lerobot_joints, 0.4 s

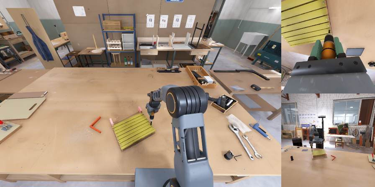R joints -9 32 103 5 36 157, 543 85 994, 15 8 -99, 47 -88 0, 35. Torso joints 583. Base. Camera 24 167 1620, 76 1 -65, 1 -100 0
{"j1.pos": -8.8, "j2.pos": 32.3, "j3.pos": 102.7, "j4.pos": 5.3, "j5.pos": 36.0, "j6.pos": 157.2, "grip.pos": 37, "t1.pos": 582.8, "forward.pos": 0.0, "left.pos": 0.0, "turn_left.pos": 0.0}

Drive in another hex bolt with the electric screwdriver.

{"j1.pos": -8.8, "j2.pos": 32.8, "j3.pos": 102.7, "j4.pos": 5.4, "j5.pos": 35.6, "j6.pos": 157.1, "grip.pos": 26, "t1.pos": 582.5, "forward.pos": 0.0, "left.pos": 0.0, "turn_left.pos": 0.0}
